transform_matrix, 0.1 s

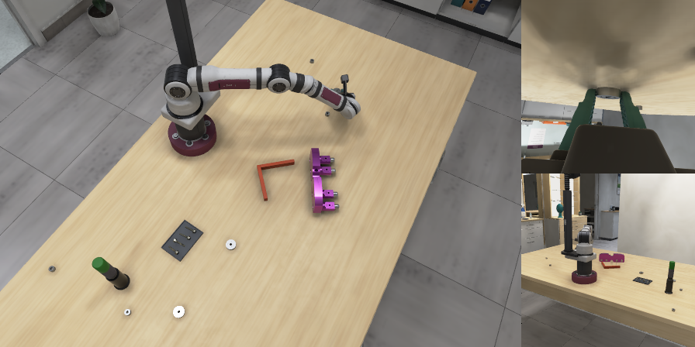R 364 456 14, -41 71 -57, -87 -50 0, 31. Camera 629 -577 1158, -25 43 -87, 86 51 0
matrix: 0.286 -0.868 -0.406 0.364 -0.497 -0.497 0.712 0.456 -0.819 -0.002 -0.573 0.014; gripper: 0.031

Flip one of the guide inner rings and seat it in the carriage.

matrix: 0.287 -0.868 -0.405 0.364 -0.497 -0.496 0.712 0.456 -0.819 -0.002 -0.574 0.027; gripper: 0.000
